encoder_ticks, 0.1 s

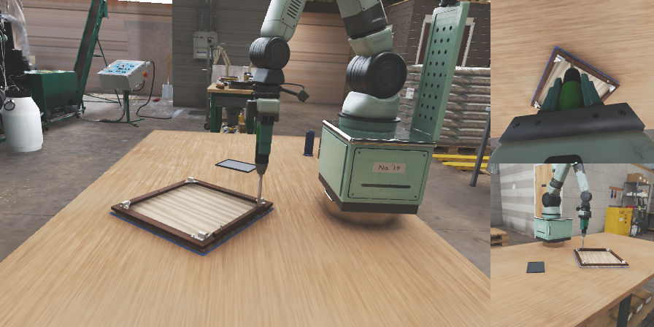R joints -9 21 10 140 -11 20 23, 292 62 193, 0 0 -100, -8 100 0, 35. Camera 373 879 396, -4 -96 -29, -100 3 5
1946,2286,2158,3639,1927,2277,2312,35

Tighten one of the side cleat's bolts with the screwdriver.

1946,2290,2158,3641,1927,2271,2312,25
